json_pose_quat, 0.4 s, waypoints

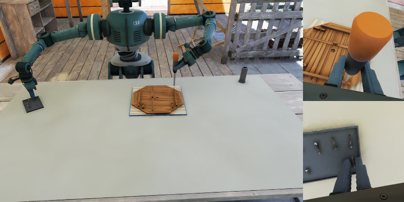R 351 -601 28, -12 -8 -99, -78 -61 14, 10. L 336 289 183, 1 -80 -60, -100 -1 0, 29. Base. Camera 1610 95 793, -83 3 -55, 5 100 -1
{"right": {"position": [0.351, -0.601, 0.028], "rotation": [0.061, 0.897, -0.437, -0.036], "gripper": 0.010}, "left": {"position": [0.336, 0.289, 0.183], "rotation": [0.316, 0.635, -0.630, 0.317], "gripper": 0.029}, "base": [0.000, 0.000, 0.000]}

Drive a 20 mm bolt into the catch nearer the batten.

{"right": {"position": [0.352, -0.602, 0.019]}, "left": {"position": [0.333, 0.290, 0.179], "rotation": [0.316, 0.634, -0.630, 0.317], "gripper": 0.000}}
